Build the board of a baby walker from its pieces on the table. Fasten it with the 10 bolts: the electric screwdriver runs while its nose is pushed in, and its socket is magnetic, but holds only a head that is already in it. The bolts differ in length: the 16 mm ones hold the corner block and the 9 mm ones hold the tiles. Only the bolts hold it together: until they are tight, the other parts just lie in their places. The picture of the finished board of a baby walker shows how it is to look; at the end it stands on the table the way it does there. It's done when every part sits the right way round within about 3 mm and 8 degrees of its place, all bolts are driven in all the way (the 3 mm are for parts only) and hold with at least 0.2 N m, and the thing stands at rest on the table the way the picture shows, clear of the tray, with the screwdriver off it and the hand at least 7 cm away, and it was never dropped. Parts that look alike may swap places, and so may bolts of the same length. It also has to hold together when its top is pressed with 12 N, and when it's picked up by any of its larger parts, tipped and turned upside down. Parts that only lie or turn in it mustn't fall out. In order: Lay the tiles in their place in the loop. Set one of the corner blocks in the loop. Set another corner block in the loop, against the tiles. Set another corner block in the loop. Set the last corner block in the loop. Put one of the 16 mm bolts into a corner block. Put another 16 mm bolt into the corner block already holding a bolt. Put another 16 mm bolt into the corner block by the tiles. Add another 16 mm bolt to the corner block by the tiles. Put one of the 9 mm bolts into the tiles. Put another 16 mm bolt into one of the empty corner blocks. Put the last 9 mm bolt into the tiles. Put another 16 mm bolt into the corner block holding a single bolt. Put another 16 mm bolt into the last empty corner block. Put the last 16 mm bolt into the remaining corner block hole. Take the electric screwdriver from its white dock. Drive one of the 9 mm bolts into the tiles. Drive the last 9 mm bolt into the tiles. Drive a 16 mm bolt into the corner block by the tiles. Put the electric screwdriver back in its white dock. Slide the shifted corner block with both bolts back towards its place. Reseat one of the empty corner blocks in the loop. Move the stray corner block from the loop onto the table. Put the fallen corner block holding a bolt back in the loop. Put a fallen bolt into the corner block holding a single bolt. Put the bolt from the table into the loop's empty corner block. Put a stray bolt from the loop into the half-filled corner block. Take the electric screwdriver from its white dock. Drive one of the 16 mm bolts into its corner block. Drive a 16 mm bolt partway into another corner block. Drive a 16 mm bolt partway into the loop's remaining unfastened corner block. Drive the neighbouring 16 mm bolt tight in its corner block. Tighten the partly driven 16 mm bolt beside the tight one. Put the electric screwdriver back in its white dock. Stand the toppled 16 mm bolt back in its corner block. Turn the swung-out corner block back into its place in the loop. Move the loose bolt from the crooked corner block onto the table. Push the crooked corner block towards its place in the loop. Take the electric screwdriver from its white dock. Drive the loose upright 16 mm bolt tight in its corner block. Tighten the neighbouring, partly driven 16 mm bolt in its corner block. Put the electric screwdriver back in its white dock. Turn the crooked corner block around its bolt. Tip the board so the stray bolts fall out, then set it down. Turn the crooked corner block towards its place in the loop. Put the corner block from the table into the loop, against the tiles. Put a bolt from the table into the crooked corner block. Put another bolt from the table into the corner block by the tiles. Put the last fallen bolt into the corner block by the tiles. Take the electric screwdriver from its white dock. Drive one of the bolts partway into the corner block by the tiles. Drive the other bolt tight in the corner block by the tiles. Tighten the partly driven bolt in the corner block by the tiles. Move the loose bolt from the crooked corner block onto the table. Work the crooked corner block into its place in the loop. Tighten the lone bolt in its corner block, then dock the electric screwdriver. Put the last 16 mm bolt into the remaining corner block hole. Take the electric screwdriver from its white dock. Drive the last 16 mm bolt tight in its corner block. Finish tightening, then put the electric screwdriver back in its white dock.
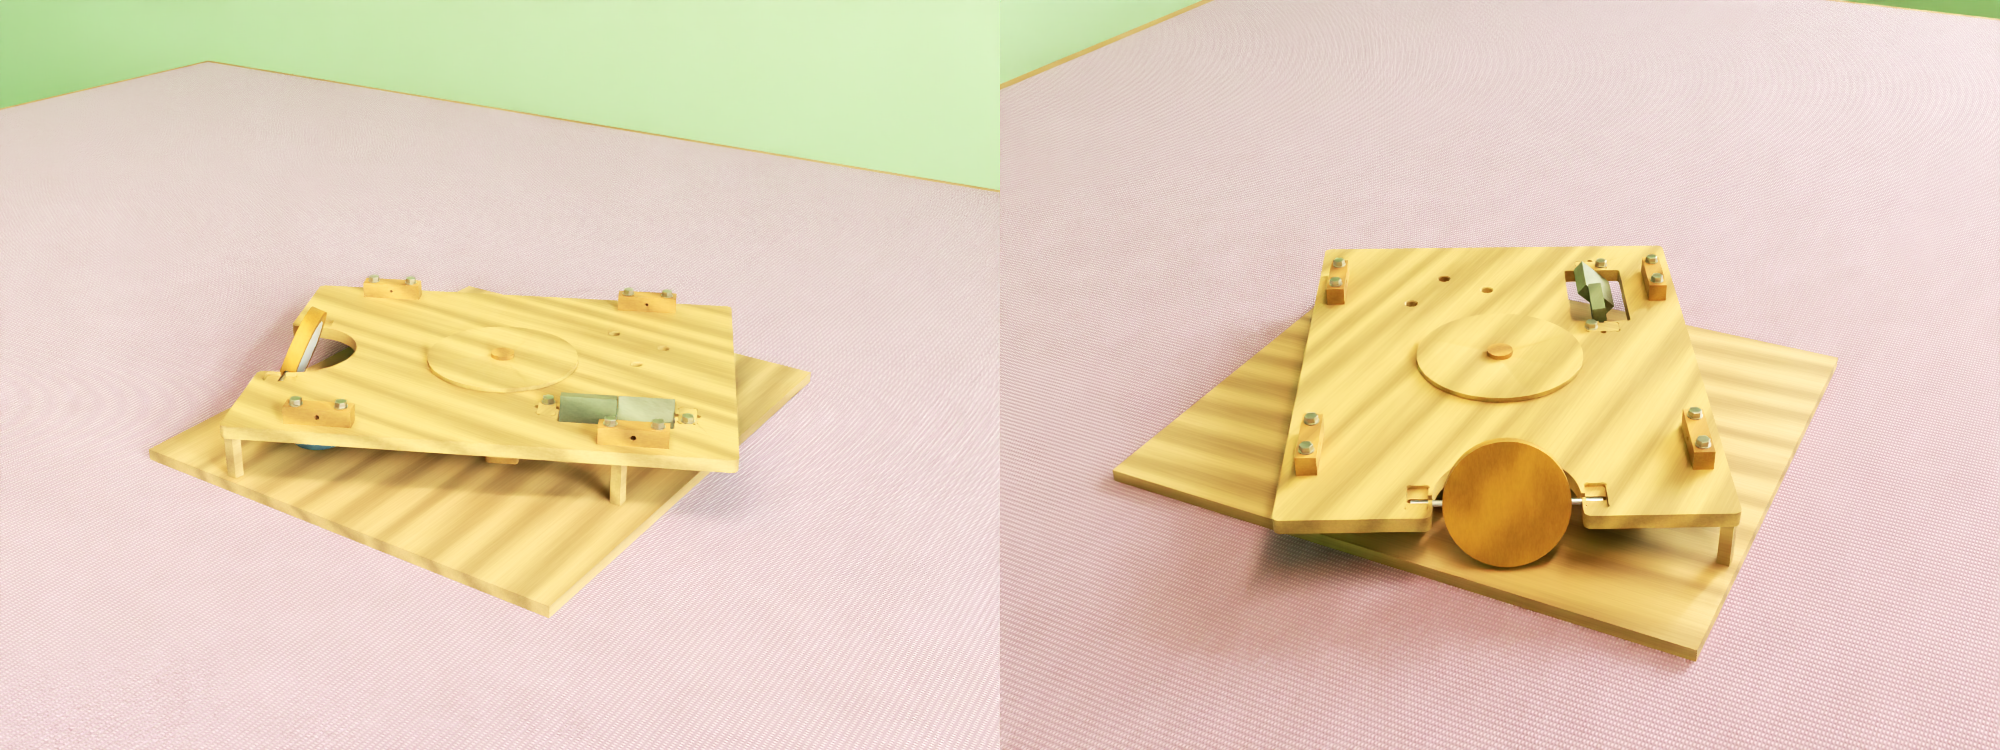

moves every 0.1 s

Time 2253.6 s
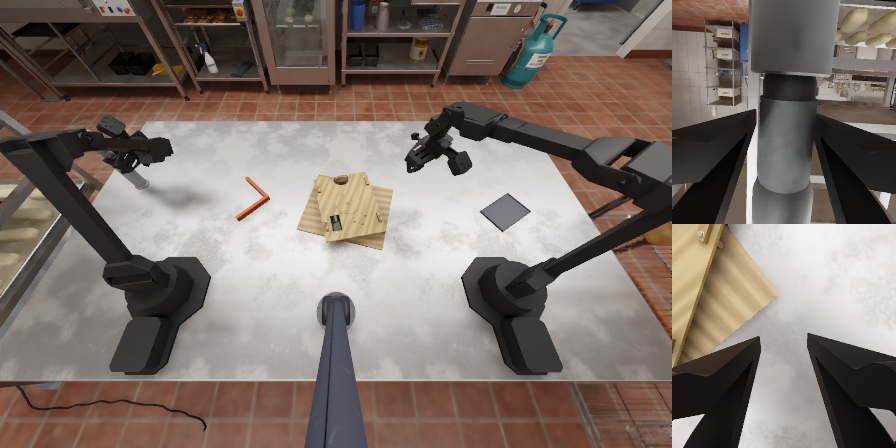C560 R556635370487598518574498567030 L313634383402520502499502400031 E500560

L498493503502500501465
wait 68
L499486503504500502500
L499472503505500502500
L499457502
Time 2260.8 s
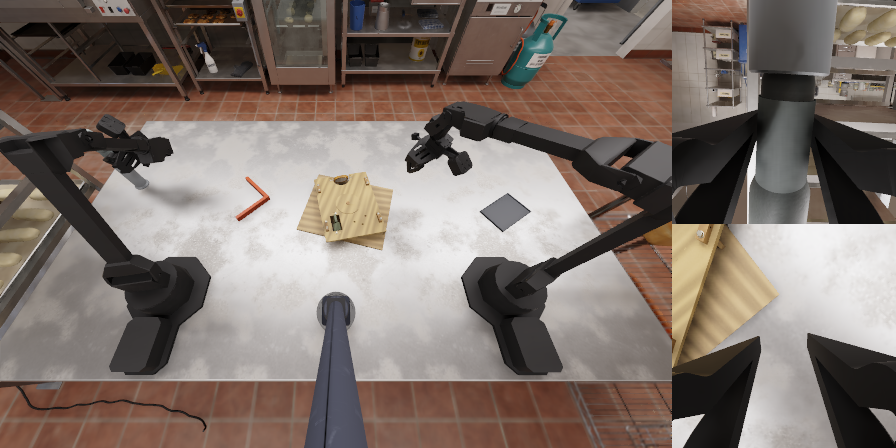C560 R556635370487597518574498567030 L313634383402520501499501400029 E500560

L498441502
L498426502507500503500
L498419500
L500416500507501503500
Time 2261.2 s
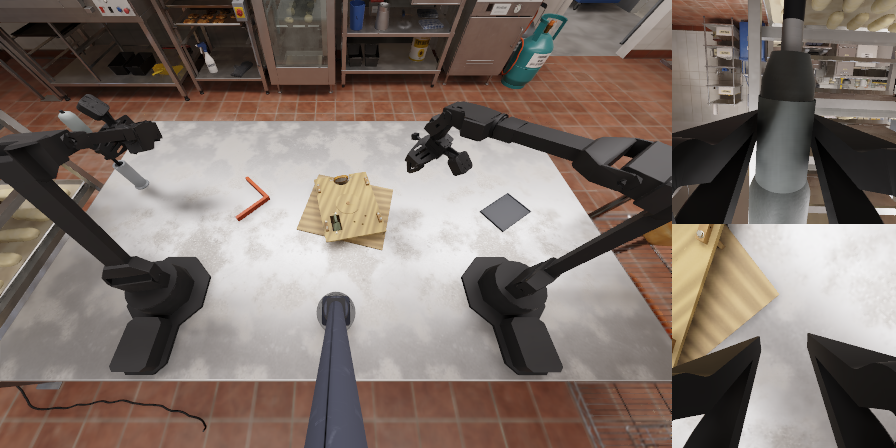C560 R556635370487597518574498567030 L313618383402519502498501400029 E500560

L504415501507502503500
L514430510506505503500
L529455526505510502500
L543476539504515501500
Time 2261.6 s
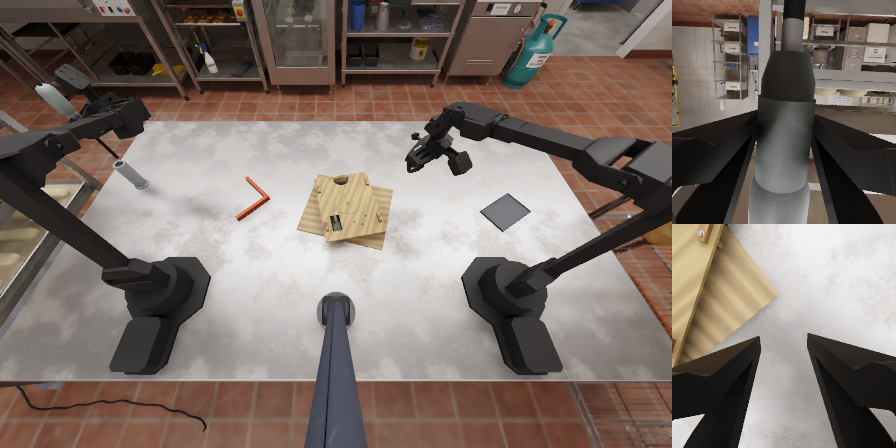C560 R556635370487597518574498567030 L317603387402519508492501400029 E500560

L552484545504518501500
L555489546503519501500
L556490543503519501500
L556489540503518501500
